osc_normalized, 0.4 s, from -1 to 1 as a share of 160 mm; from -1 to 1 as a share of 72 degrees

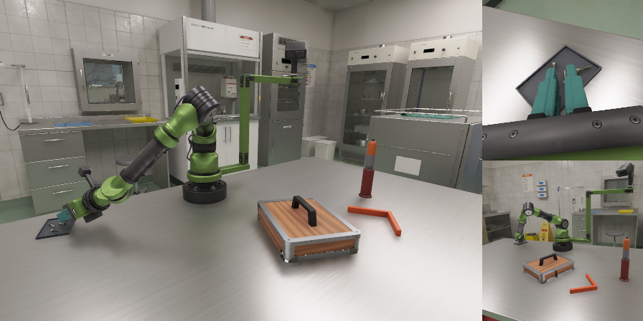R -29 -448 38, -72 -50 -47, -57 82 0, 13. Camera 826 -476 386, -76 60 -25, 62 79 1

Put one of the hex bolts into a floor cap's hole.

[-0.044, -0.028, -0.080, 0.005, 0.005, 0.014, 0.73]
